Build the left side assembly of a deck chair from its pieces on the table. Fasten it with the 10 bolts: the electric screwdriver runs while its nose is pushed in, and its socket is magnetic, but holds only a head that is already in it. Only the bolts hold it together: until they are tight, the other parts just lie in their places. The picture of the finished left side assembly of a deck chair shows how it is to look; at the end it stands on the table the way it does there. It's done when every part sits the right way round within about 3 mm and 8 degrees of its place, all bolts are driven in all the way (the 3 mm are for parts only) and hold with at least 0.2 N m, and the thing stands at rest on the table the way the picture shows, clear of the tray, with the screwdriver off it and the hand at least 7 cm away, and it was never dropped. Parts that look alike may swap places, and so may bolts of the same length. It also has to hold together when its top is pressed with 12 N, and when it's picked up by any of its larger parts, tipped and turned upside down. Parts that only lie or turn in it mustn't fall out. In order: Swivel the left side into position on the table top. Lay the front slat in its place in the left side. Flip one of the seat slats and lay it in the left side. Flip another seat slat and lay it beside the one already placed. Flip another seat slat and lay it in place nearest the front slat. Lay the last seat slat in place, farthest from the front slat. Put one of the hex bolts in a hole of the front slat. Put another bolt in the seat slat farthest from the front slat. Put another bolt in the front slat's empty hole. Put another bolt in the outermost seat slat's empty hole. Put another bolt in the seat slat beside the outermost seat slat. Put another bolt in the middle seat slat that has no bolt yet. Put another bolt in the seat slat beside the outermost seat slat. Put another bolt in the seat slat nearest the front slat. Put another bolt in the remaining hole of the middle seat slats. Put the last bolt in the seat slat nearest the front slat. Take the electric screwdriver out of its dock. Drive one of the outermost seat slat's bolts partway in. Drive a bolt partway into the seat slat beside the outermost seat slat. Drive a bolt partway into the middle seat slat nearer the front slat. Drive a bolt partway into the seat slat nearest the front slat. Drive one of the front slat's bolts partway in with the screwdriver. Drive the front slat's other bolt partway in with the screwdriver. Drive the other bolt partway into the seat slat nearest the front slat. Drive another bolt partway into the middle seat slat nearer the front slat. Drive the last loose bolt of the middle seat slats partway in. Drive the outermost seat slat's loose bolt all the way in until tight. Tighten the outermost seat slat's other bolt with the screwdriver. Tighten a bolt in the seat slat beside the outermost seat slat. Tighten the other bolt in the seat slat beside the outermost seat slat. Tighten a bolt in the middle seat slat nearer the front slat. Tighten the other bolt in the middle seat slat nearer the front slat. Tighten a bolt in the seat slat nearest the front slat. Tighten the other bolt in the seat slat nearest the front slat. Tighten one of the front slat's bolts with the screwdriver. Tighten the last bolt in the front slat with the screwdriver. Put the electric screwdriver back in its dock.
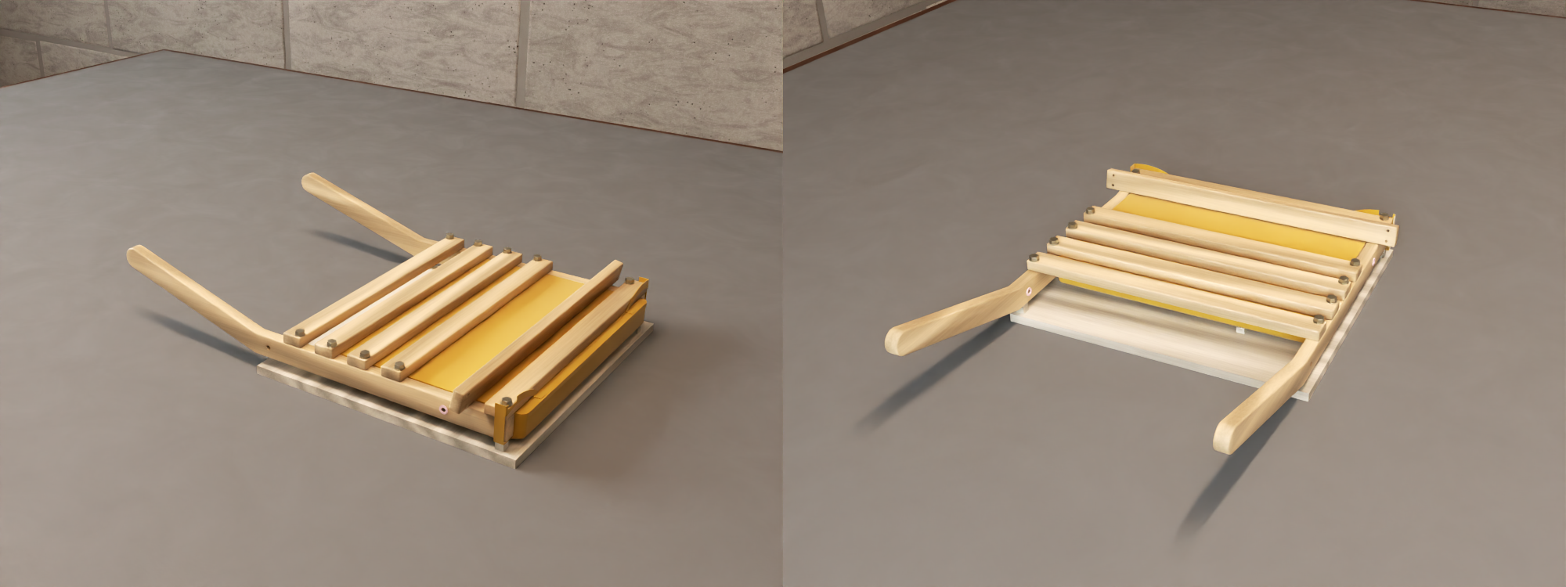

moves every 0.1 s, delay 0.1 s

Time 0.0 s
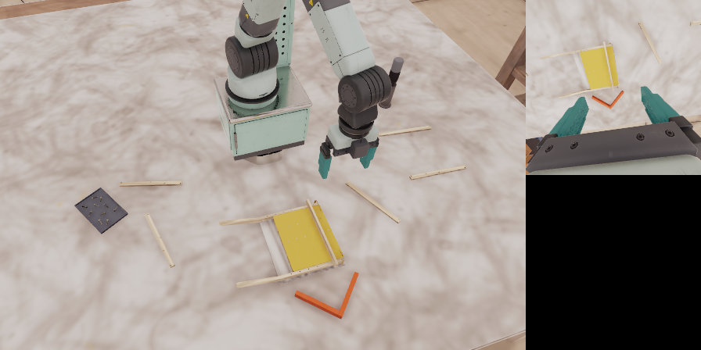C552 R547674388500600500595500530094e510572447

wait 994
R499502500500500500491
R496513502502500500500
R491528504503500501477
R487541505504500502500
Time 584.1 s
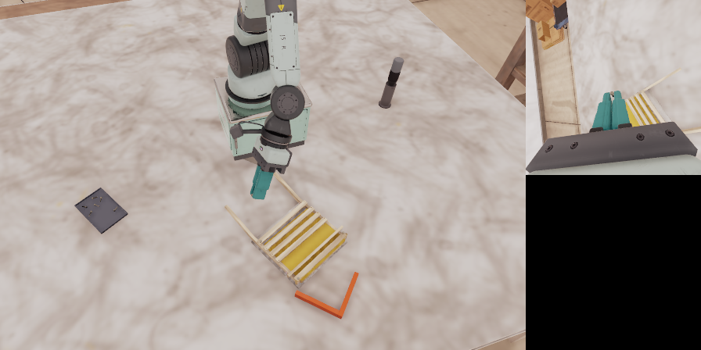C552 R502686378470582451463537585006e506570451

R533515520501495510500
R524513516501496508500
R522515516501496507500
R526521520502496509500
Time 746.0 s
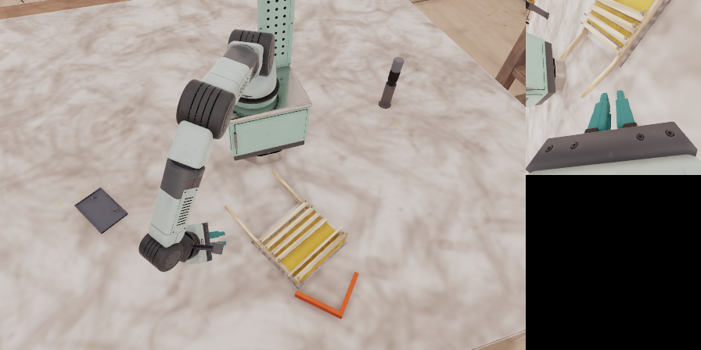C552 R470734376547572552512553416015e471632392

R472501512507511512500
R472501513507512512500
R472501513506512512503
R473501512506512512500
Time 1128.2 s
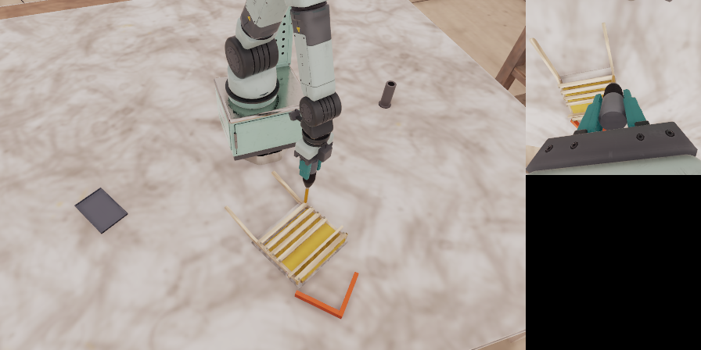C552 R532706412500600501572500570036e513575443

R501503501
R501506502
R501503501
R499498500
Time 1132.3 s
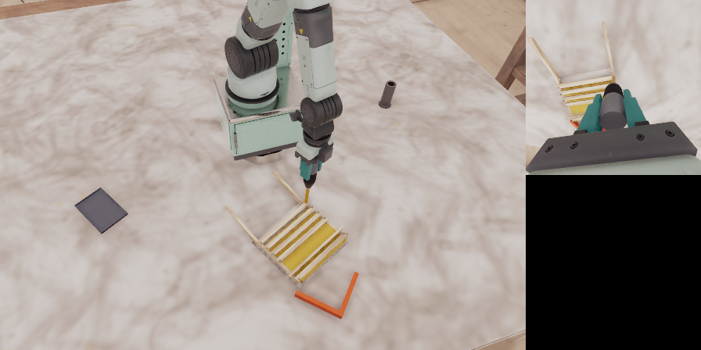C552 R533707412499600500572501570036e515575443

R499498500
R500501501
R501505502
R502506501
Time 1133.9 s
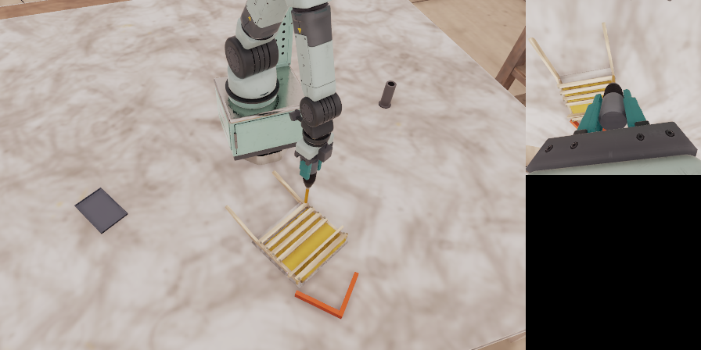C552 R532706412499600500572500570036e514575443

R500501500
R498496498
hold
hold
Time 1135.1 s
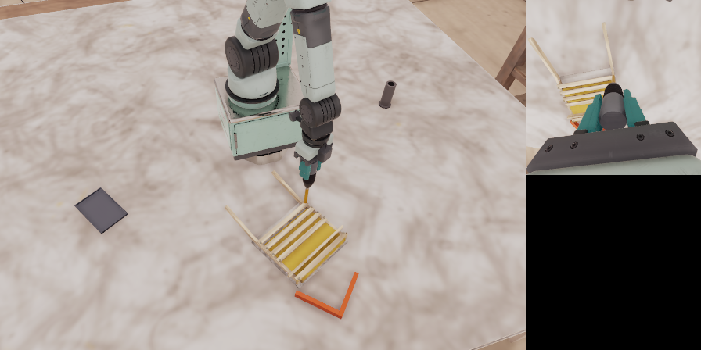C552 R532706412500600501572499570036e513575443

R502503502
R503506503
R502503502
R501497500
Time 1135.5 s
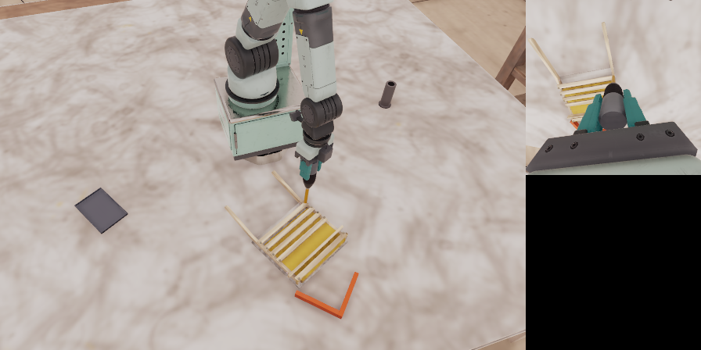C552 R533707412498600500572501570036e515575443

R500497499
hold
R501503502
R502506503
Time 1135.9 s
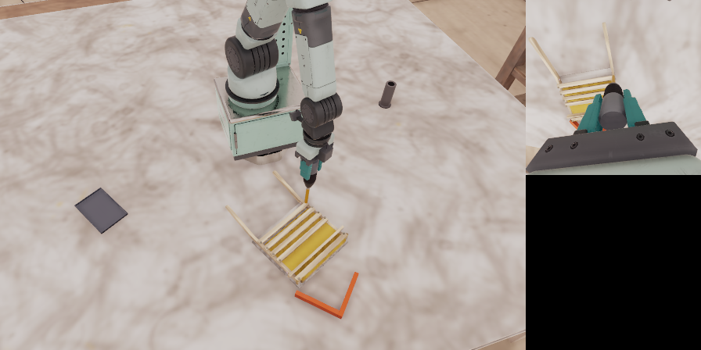C552 R533706412499600501572500570036e514575443

R501502502
R499496500
hold
hold
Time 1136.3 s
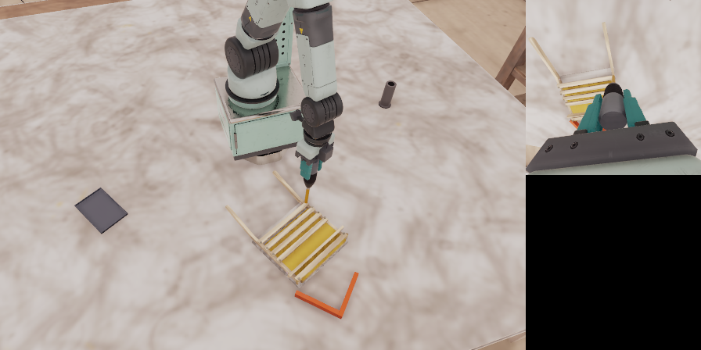C552 R533706412499600500572500570036e514575443

R501503501
R502506502
R500502501
R498497500
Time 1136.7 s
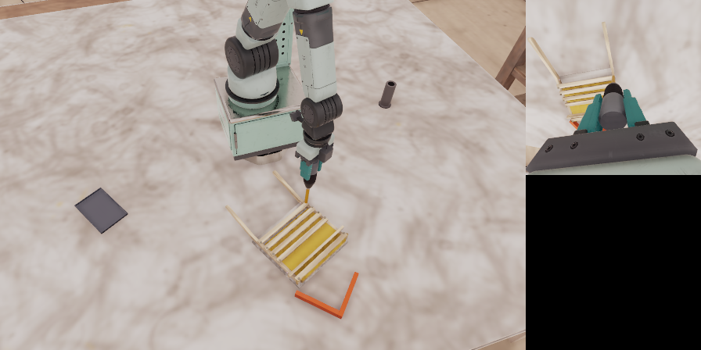C552 R533707412499600500572501570036e514575443

R498497499
hold
hold
hold
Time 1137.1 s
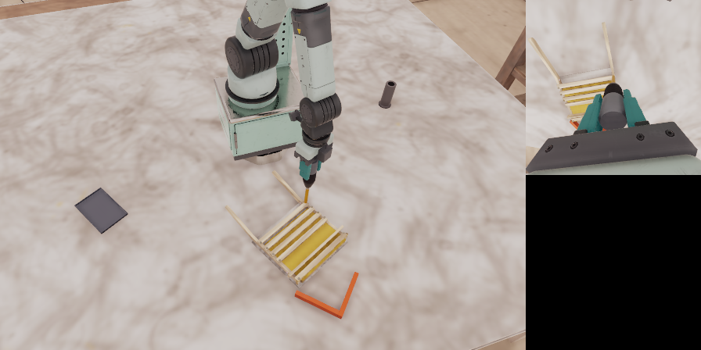C552 R532707412500600501572500570036e514575443

hold
hold
hold
hold
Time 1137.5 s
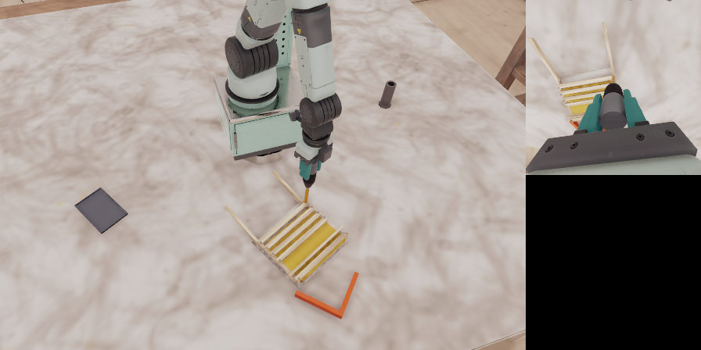C552 R532707412500600501572500570036e514575443

R500499501
R501499501
R502501502
R502505503
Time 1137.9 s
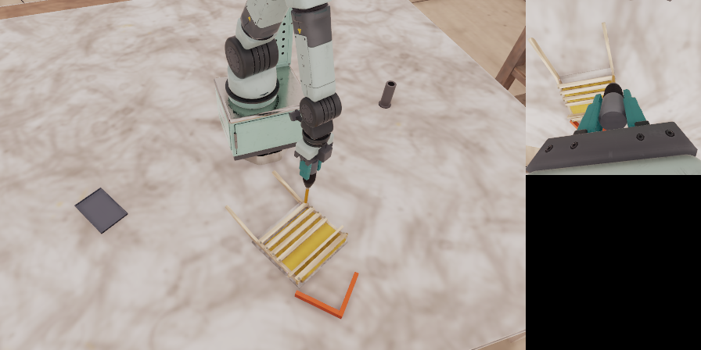C552 R532707412499600500572500570036e514575443

R501504502
R499498499
R498496499
hold
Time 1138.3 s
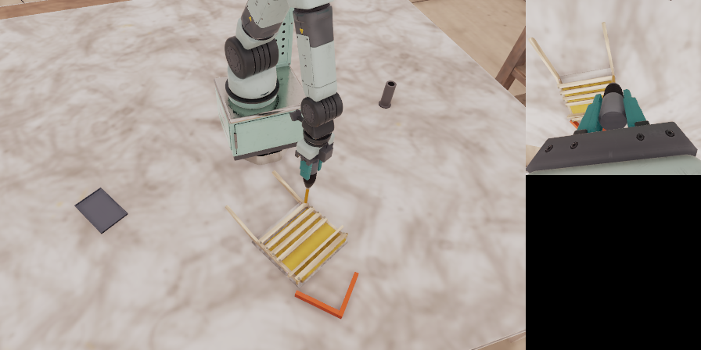C552 R533706412499600500572500570036e514575443

hold
hold
hold
hold
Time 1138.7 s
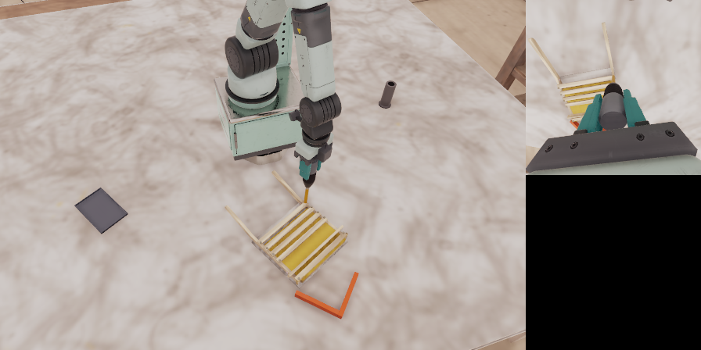C552 R532707412500600501572500570036e514575443

hold
hold
hold
hold
R501501501
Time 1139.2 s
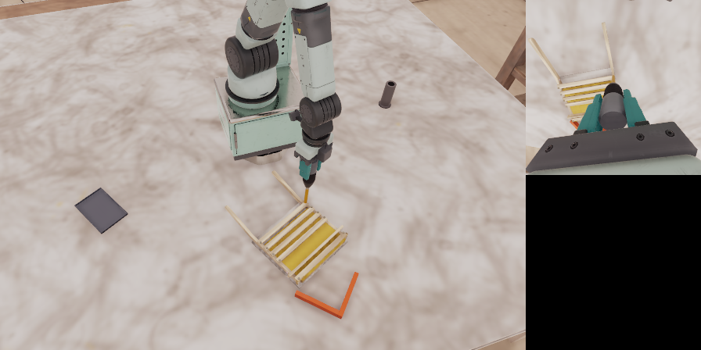C552 R532707412499600501572500570036e514575443

R503504502
R502505502
R500500500
R498496499
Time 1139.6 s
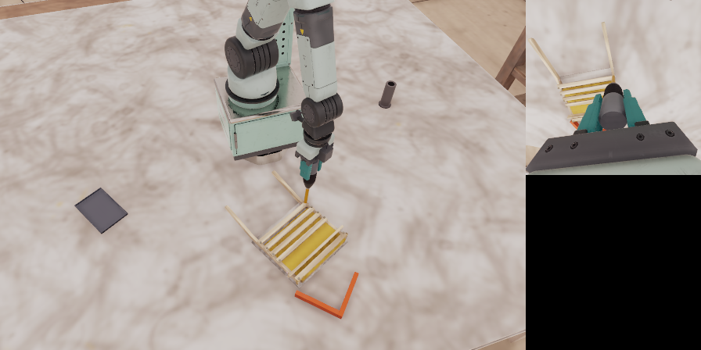C552 R533707412498600500572501570036e515575443

hold
hold
hold
hold
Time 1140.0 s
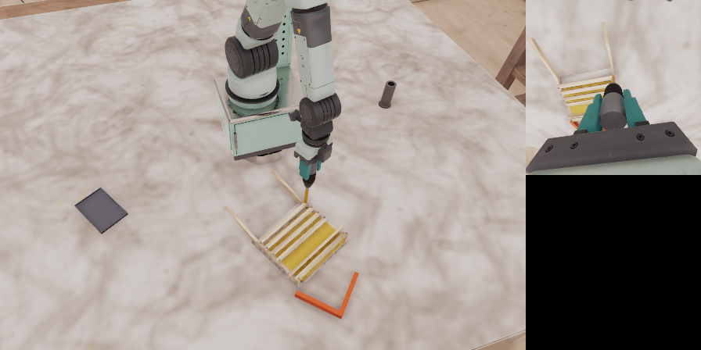C552 R532707412500600501572500570036e513575443

hold
hold
hold
hold
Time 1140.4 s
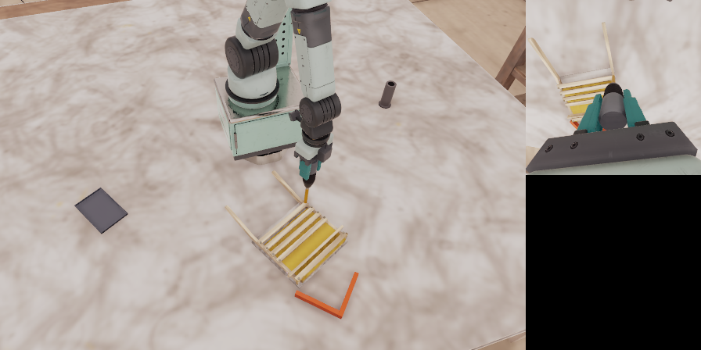C552 R532707412500600501572500570036e513575443

R501499501
hold
R502503502
R503506502
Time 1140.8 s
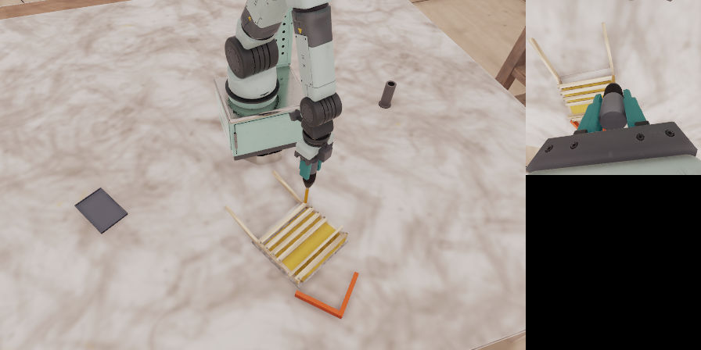C552 R532707412499600500572501570036e514575443

R501502501
R499496499
R498497499
hold
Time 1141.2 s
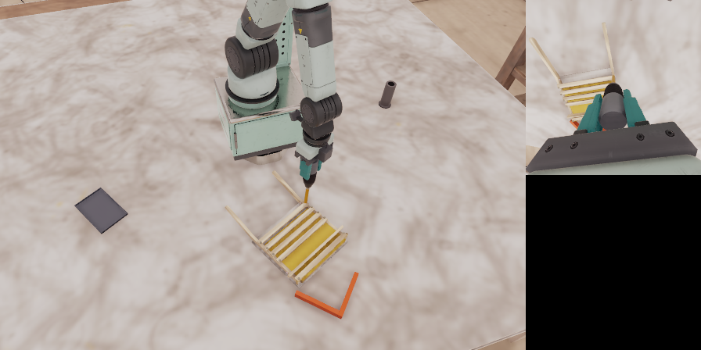C552 R532707412499600501572500570036e514575443

R500498500
hold
hold
hold
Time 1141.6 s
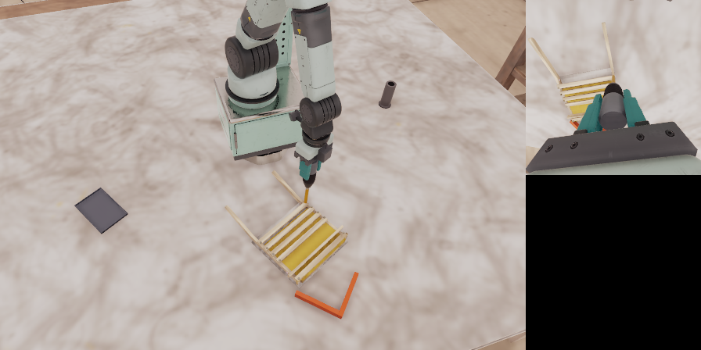C552 R532707412499600501572500570036e514575443

hold
hold
hold
R501499501
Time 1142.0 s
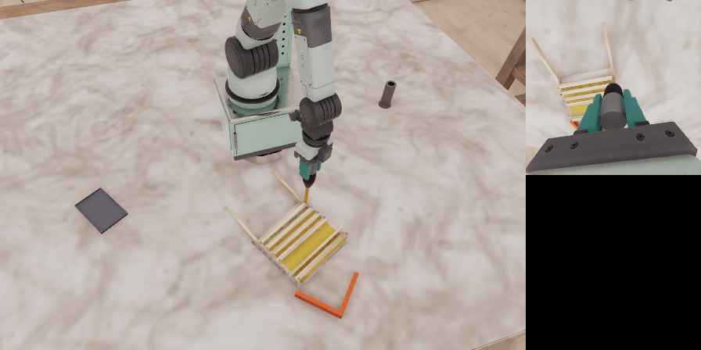C552 R532707412499600501572500570036e514575443

R502501502
R503505503
R501504502
R499498500
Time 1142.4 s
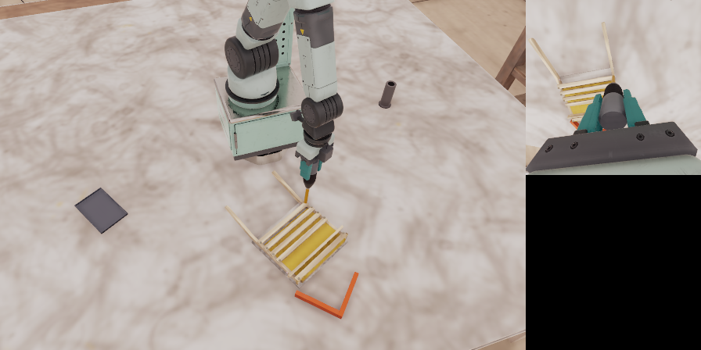C552 R533707412498600500572502570036e515575443

R498497499
hold
hold
hold
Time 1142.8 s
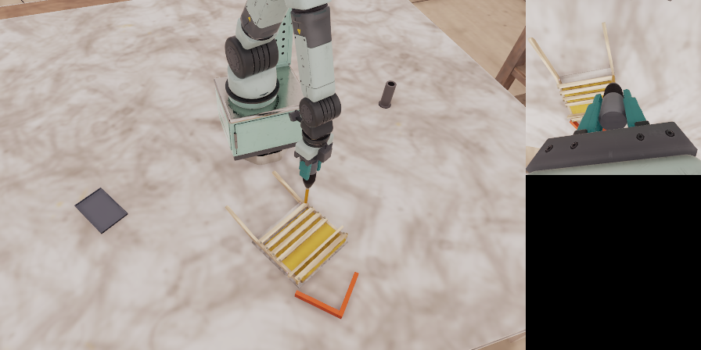C552 R532707412500600501572500570036e513575443

hold
hold
hold
hold
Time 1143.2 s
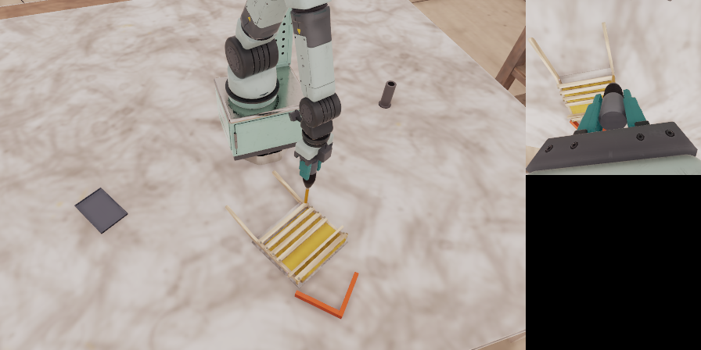C552 R532707412500600501572500570036e513575443

R500499500
R501499500
R502501501
R503504502
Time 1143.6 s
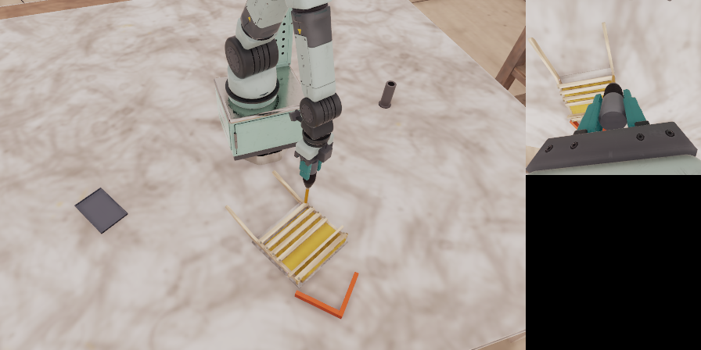C552 R532707412499600501572500570036e514575443

R502504502
R500499500
R499497499
R499498499
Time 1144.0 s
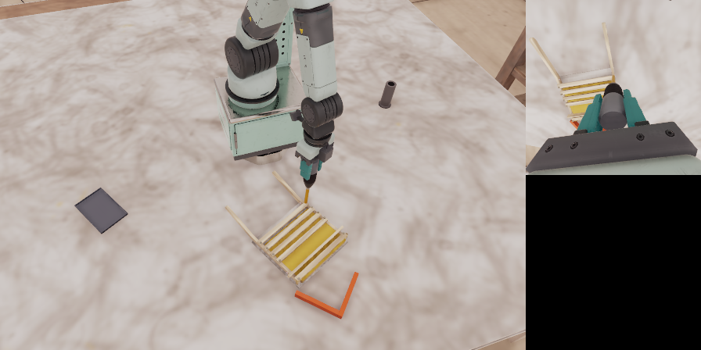C552 R533707412499600500572500570036e514575443

hold
hold
hold
hold
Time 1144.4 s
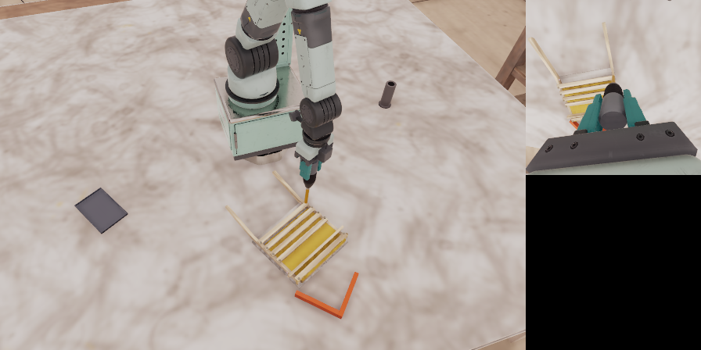C552 R532707412500600501572500570036e514575443

hold
hold
hold
R501499500
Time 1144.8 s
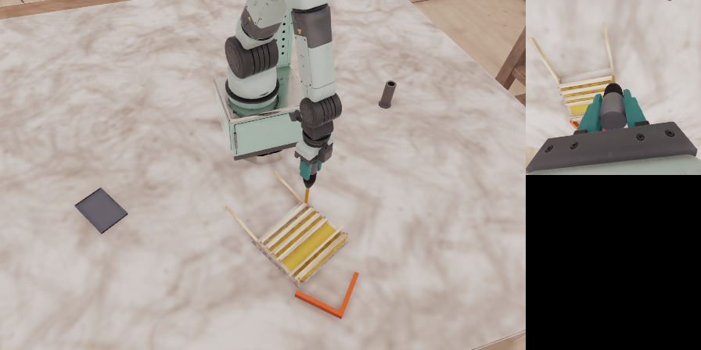C552 R532707412500600501572500570036e514575443

R502500501
R503503502
R503505503
R500502501
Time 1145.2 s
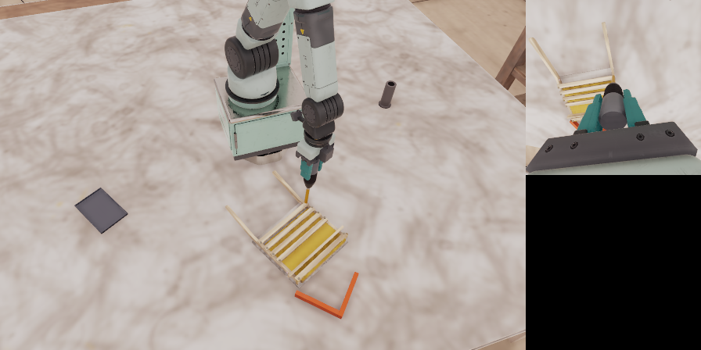C552 R533707412498600500572501570036e515575443

R498497499
hold
R499499500
hold
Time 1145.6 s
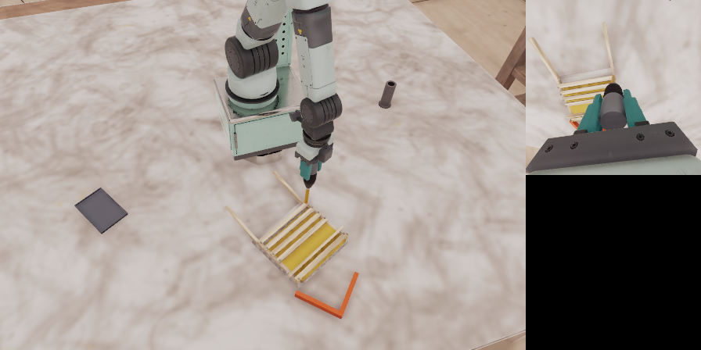C552 R533707412500600501572500570036e514575443

hold
hold
hold
hold
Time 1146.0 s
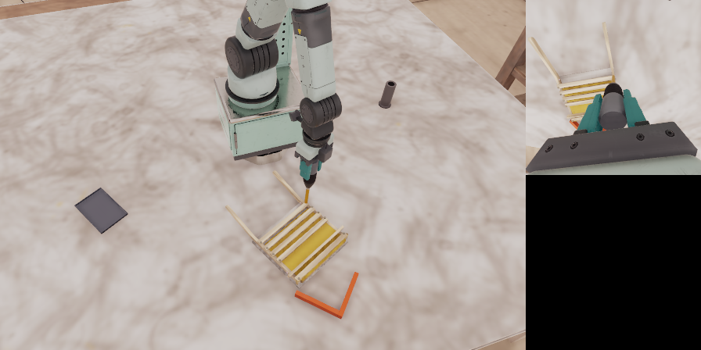C552 R533707412500600501572500570036e514575443

hold
hold
R501499501
R502500501
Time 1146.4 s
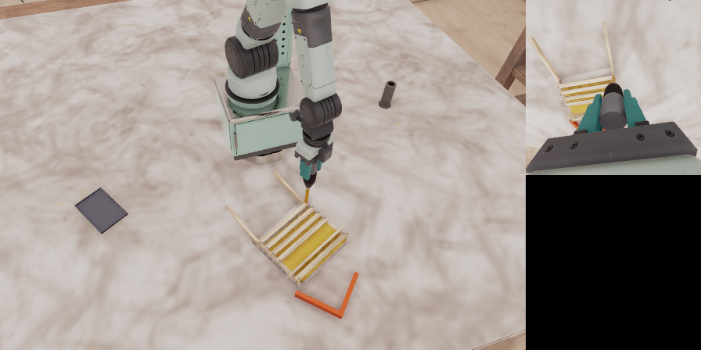C552 R533707412500600500572500570036e514575443

R503504502
hold
R500499500
R499496499
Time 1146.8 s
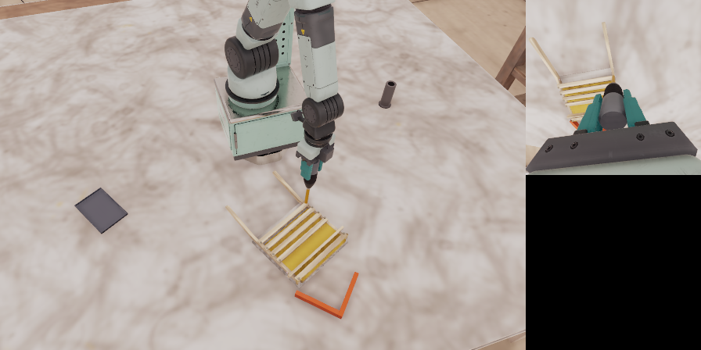C552 R533707412499600500572501570036e515575443

hold
hold
hold
R500498500
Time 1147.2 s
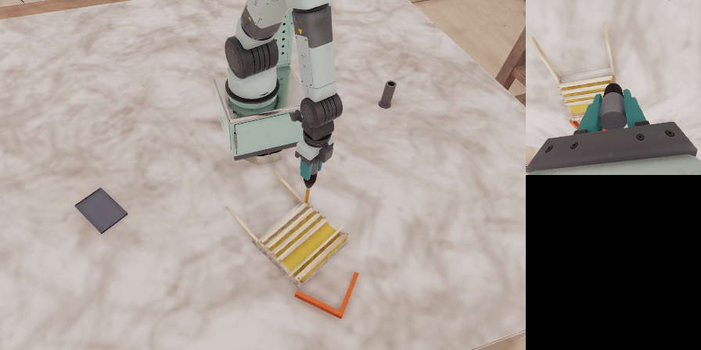C552 R533707412499600501572500570036e514575443

hold
hold
hold
hold
hold
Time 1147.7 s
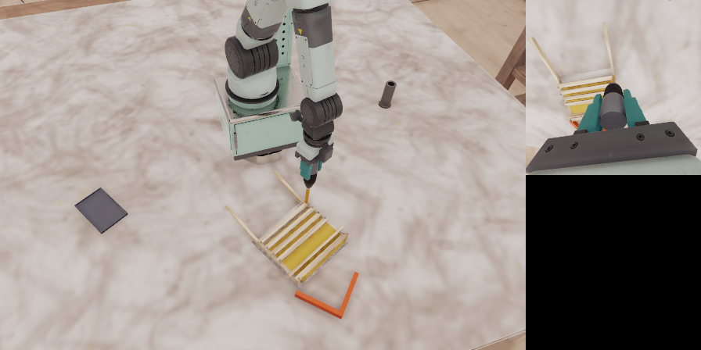C552 R533707412499600501572500570036e514575443

R501500501
R503503502
R503505503
R501501501
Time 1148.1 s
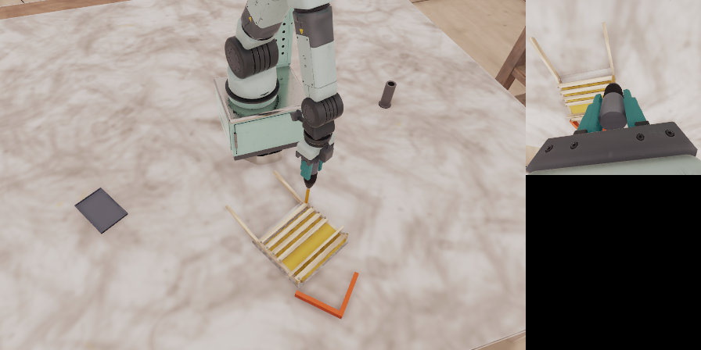C552 R533707412498600500572501570036e515575443

R499497499
R499497499
R499498500
hold
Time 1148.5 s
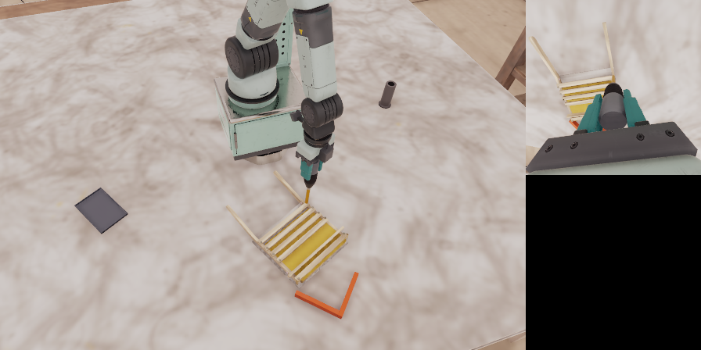C552 R533707412499600501572500570036e514575443

hold
hold
hold
hold
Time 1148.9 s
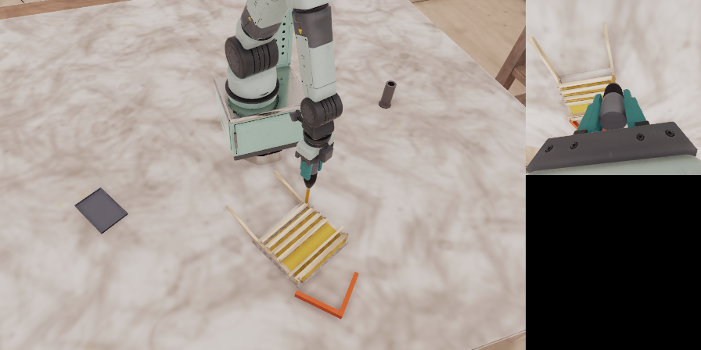C552 R533707412500600501572500570036e514575443

hold
R501499500
hold
R502502502
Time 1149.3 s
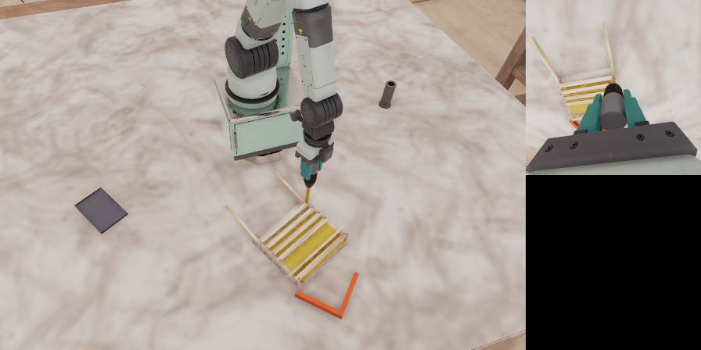C552 R533707412499600501572500570036e514575443

R503506503
R502503502
R499497500
R498497499
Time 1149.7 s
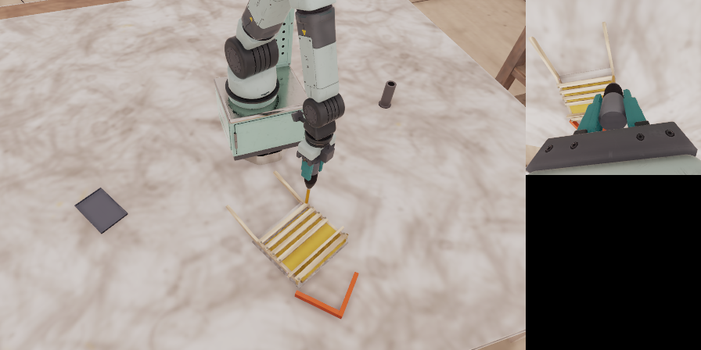C552 R534707412498600500572502570036e516575443

hold
R500499500501500500500
hold
hold
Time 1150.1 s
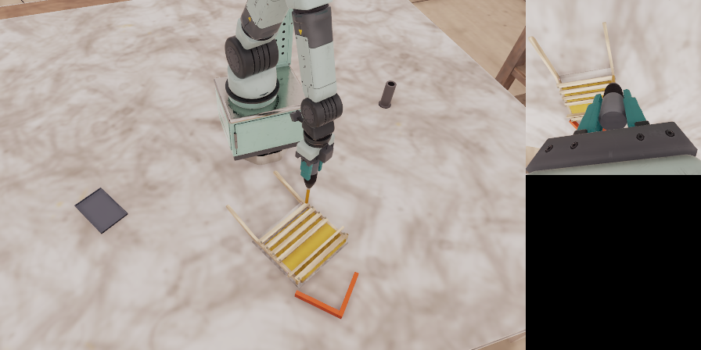C552 R533707412500600501572500570036e514575443

hold
hold
hold
R500499501
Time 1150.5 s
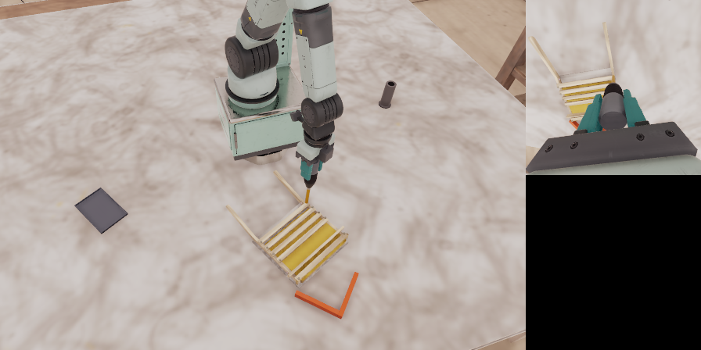C552 R533707412499600501572500570036e514575443

R501499501
R502501502
R503505502
R501504501
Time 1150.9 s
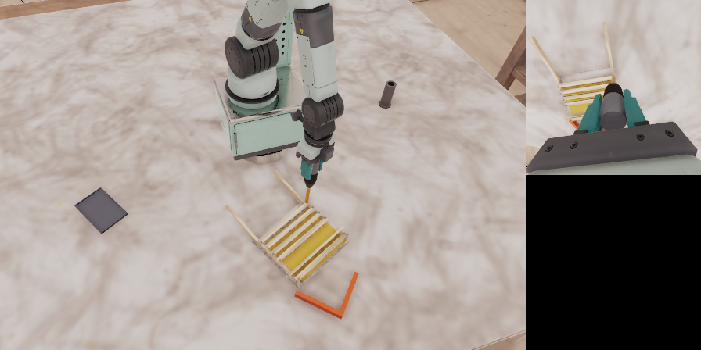C552 R533707412499600500572501570036e515575443

R499498499
R498496499
R498498499
hold
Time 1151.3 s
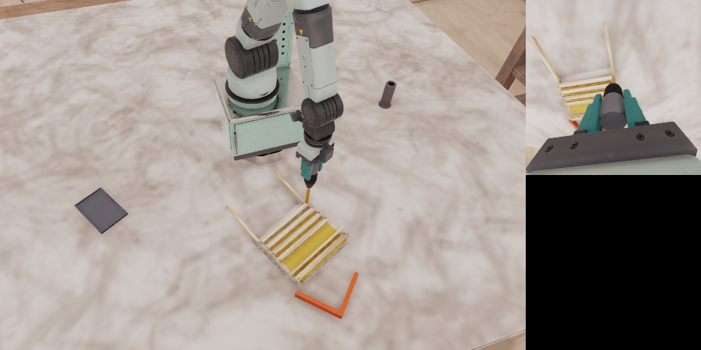C552 R533707412499600501572500570036e514575442

hold
hold
hold
hold
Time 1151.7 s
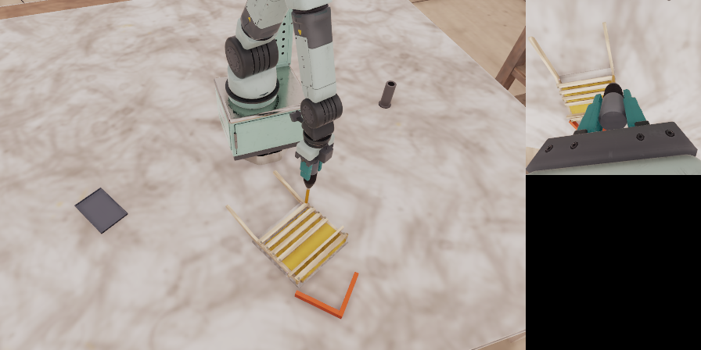C552 R533707412500600501572499570036e514575442

hold
hold
R501499501
R501500501
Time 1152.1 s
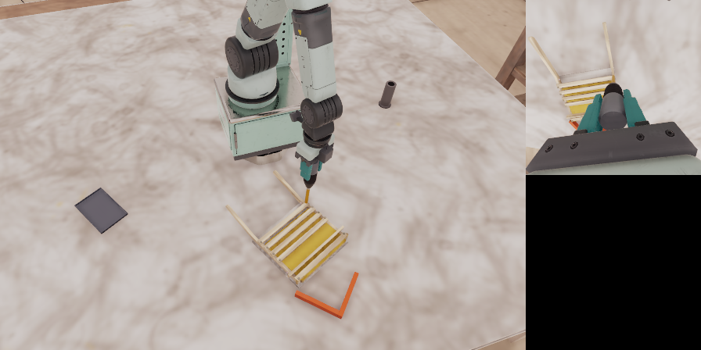C552 R533707412500600501572499570036e514575442

R502504502
R502506503
R501501501
R499497499
